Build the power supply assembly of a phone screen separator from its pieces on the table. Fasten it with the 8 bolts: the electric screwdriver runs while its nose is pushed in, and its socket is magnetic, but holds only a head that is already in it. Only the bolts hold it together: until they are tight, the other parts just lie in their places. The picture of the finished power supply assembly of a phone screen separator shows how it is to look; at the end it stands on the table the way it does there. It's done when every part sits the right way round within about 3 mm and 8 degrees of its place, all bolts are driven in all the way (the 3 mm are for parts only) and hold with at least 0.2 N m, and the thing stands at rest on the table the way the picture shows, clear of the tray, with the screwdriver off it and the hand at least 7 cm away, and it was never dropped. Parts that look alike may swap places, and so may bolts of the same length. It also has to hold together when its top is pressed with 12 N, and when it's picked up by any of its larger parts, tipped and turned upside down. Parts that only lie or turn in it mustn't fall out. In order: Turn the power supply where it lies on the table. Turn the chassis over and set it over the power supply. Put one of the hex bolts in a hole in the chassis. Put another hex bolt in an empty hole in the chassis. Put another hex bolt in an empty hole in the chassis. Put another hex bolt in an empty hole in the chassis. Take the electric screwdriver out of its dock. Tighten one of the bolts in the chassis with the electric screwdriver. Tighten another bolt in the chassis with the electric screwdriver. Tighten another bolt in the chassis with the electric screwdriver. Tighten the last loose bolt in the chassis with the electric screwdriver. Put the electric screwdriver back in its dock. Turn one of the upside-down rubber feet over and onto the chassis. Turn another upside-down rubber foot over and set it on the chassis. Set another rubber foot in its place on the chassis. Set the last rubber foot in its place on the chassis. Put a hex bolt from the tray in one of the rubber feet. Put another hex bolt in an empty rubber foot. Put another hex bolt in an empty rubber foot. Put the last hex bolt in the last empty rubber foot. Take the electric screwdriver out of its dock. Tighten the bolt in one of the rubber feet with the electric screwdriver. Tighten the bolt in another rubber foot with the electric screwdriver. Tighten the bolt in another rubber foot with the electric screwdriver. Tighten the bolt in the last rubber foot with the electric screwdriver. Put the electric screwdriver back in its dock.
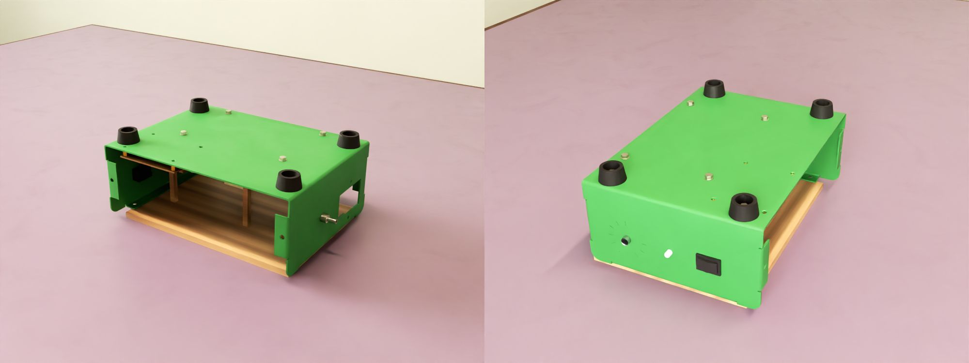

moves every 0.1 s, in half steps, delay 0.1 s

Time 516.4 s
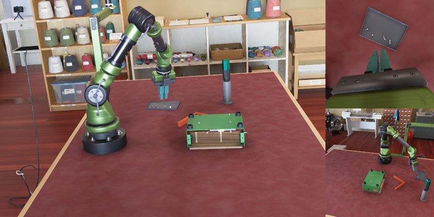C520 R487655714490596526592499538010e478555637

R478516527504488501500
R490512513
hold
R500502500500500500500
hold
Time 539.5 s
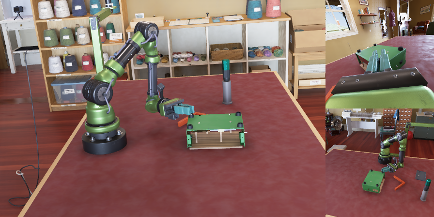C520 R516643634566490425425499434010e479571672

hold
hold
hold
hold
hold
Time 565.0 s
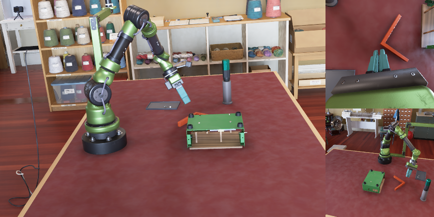C520 R517656690545585473501469405006e472554652

R571476418495520465500
R569474418496520463500
R567470417496520461500
R566468415496518461500
R562466412496518459500
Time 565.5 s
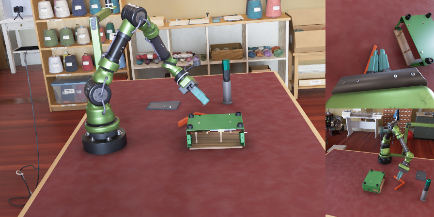C520 R536649668564566460473470408006e471552649

R560466412498516457500
R554466411498514457500
R550464411499514455500
R548464412501512456500e522512485
R547466416501510456500
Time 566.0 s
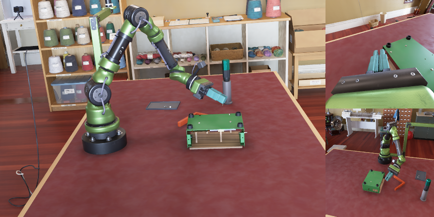C520 R551639645578537449451485414006e472553648

R539480429501508464500
R530498448500504472500
R521514467500502484500
R515524482
R509520491500502498500
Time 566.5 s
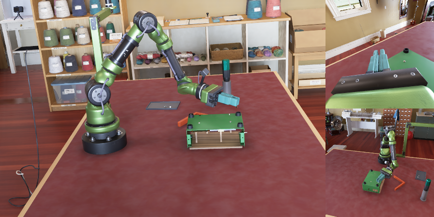C520 R560638630582517446445499417006e480558646

R505514497
hold
hold
hold
hold
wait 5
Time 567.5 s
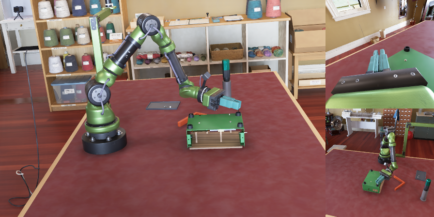C520 R561640629582517445444500417006e483561646

R500502500
hold
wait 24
R500504500
R498508498
R498508498
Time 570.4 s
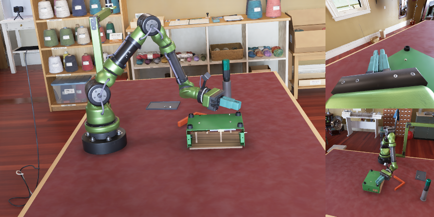C520 R561641629582517445444500417006e483561646

R500508500
R500508500
hold
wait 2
R500502500
hold
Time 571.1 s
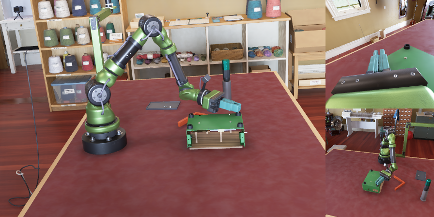C520 R561643629582517445444500417006e484562647

hold
R498500502
hold
R500502500
hold
hold
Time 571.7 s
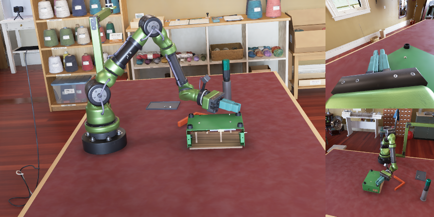C520 R561643629582517445444500417006e485563647

R500502500
hold
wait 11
R502502500
hold
R500500500
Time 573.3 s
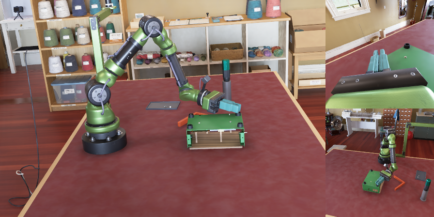C520 R561644629582517445444500417006e485563647

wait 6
R500500500500500500514
R500500500500500500505
hold
hold
hold
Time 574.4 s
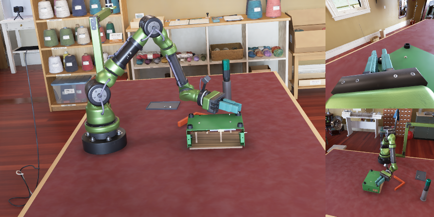C520 R561644629582517445444500417020e485563647

hold
hold
hold
hold
hold
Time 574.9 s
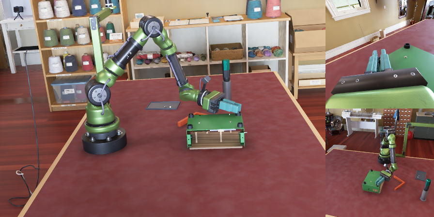C520 R561644629582517445444500417011e485563647

hold
hold
hold
hold
hold
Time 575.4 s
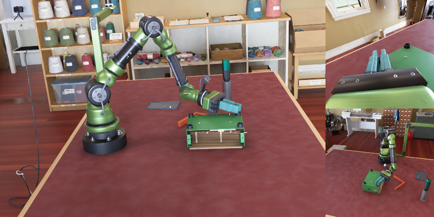C520 R561644629582517445444500417011e485563647

hold
hold
hold
hold
hold
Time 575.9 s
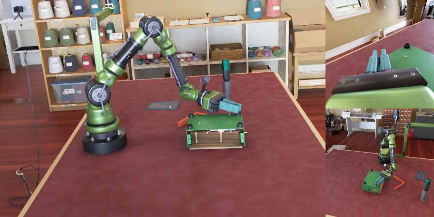C520 R561644629582517445444500417011e485563647

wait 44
R500498500
R500496500
R500488502
R495476505
R485466516502500502500
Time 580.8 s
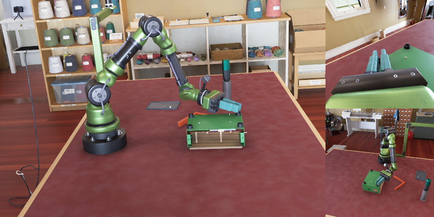C520 R561643629582517445444500417011e484562647

R473462528508502503500
R462466547515506506500
R454476564523510512500
R447486579526512516500
R444496587530514517500
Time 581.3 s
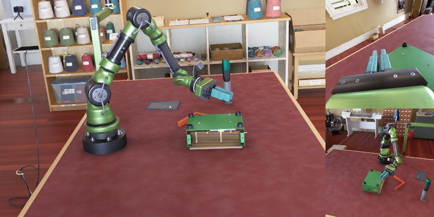C520 R554634637579524444442504419011e473553646

R442502590532514517500
R440508590532516517500
R440510590532518517500e495498507
R438514588530520519500
R440516588530520519500
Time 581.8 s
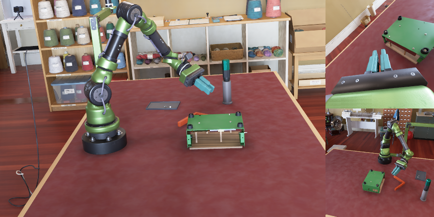C520 R537634662565554446429516431011e467550648

R441518592530522519500
R443522594528522518500
R443526594526522518500
R441528592526522518500
R441530592526524518500
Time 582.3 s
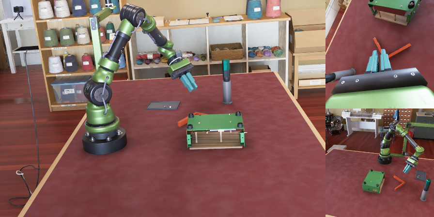C520 R522639684546574451416518449011e470553655

R442532590523524520500
R442534588521524519500
R444538587521522519500e529542533
R444542587521522519500
R452544578518522517500
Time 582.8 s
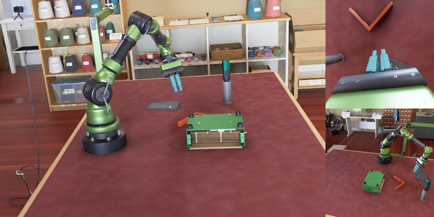C520 R506647709521590461404511473011e476563665

R460542561514516514500
R474534540509510509500
R487524520505506505500
R497514508
hold
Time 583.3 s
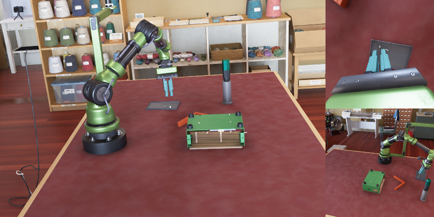C520 R496658725504596471401500488011e480572672

hold
R500500500
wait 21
R501502496
R502506490500498500500
R503512480500496500500
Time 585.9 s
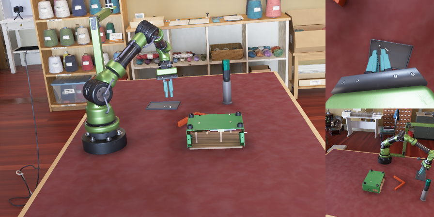C520 R496659725504596471401500488011e480572672

R504518472500496500500
R505524468500496500500
R505528470500496500500
R501526480500496500500
R502522490
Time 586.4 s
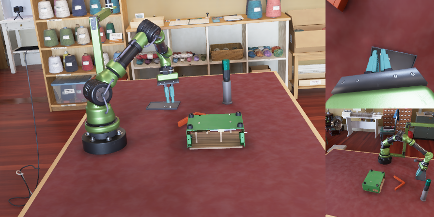C520 R497664718505596471401500485011e482571668

R500518498
R500516500
R498510500
R500506500
hold
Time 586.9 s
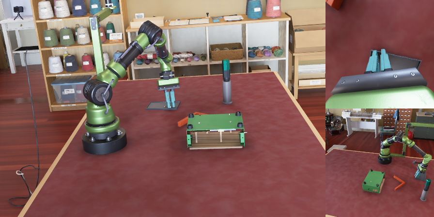C520 R497669717505596471401500484011e483573668

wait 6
R500502500500500500489
hold
hold
hold
hold
hold
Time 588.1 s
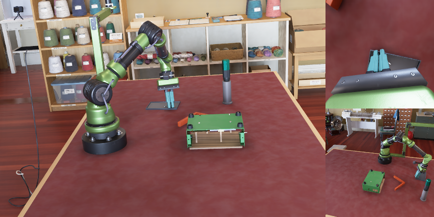C520 R497669717504596471401500484005e483573668

hold
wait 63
R500502500
R498494500
R498484500
R501466496500502500500
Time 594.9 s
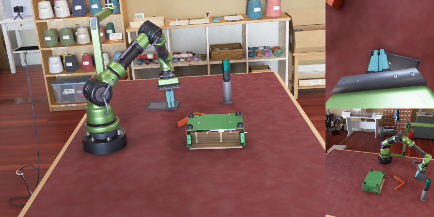C520 R497668717505596471401500484005e483572668

R504452486498508502500
R507448467495518507500e499478469
R510452445490528513500
R514460421487538516500
R516468405485546520500
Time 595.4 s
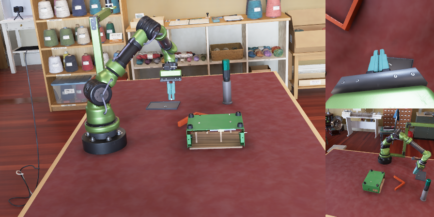C520 R498656708494594467400494500005e482567662

R511474401483552522500
R505474404482554524500
R500472409484554524500
R497470417486552524500e512494445
R491470424488552526500
